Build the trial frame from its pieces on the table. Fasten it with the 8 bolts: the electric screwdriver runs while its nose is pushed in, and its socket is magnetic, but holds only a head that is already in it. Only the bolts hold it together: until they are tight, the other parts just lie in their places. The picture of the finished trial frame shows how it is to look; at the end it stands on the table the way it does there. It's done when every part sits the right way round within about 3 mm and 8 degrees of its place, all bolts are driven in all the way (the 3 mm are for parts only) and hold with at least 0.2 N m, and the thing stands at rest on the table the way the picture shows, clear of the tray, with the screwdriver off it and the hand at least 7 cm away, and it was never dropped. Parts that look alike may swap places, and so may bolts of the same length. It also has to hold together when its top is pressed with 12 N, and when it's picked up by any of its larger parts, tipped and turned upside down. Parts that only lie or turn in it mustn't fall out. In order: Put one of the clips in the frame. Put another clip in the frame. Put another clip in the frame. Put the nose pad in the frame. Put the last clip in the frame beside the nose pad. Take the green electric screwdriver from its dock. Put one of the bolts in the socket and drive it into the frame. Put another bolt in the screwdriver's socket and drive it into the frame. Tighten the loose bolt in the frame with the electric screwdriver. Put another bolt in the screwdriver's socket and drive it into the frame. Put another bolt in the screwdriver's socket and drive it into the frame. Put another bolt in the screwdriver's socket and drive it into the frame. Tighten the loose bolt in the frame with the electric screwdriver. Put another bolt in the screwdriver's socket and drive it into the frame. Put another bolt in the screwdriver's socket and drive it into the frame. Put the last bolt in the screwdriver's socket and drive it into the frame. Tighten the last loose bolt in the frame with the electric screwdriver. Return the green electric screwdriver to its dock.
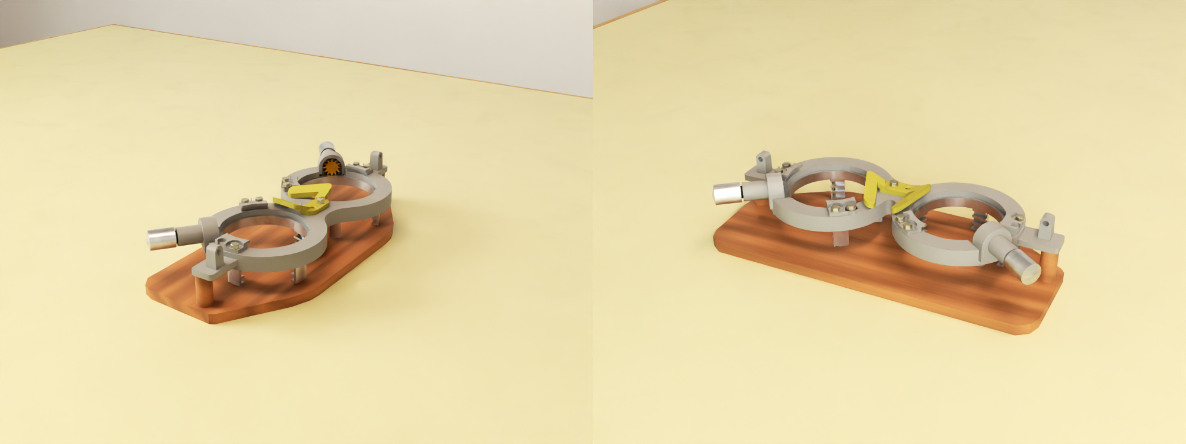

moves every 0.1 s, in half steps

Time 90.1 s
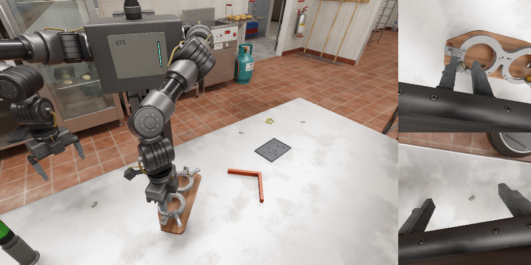C536 R386624376500600500560500580110e330533383 L472640349500600501524499597025e495545403

hold
hold
hold
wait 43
R503500499 L504500501 B500500506
R516500495500496500500 L519500506500496500500 B500500521
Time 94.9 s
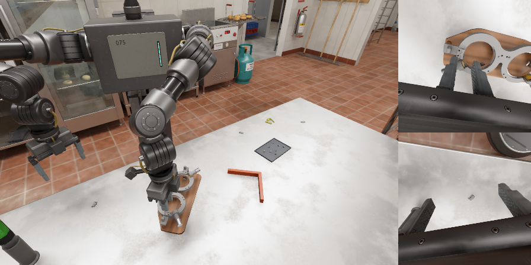C536 R388624375501600500559500581110e331533382 L474640350501600501523499597025e496545403

R537500489500492500500 L544500512500492500500 B500500537
R553498487499490502500 L561500519499490502500 B500500544
R544498491499490502500 L549500517499492502500 B500500540
R510498502500498500500 L508500506 B500500524
R466500507501506498500 L462498487501506498500
